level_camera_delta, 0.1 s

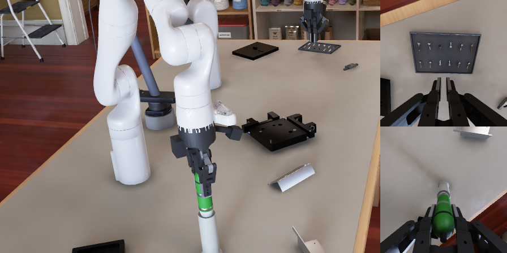R -50 659 1057, -1 100 0, 34 0 -94, 31. L 413 783 2291, -3 100 -6, 81 -1 -59, 10. Camera 851, -5 44 90, 99 12 0

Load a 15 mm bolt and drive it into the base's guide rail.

R500500500500500500469 L506496529488495508501
